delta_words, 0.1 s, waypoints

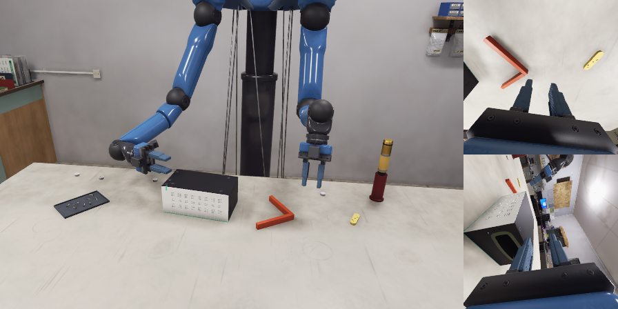R -211 478 1027, 85 0 -53, 0 -100 0, 35. L 256 496 943, -10 93 -34, 93 -4 -37, 34. Base. Camera 609, 1 39 92, 100 -1 0

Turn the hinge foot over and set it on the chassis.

R down 1 near 1 tipnear 1 L right 97 down 44 near 40 tipaway 16 cw 8 tipright 6 B500500500
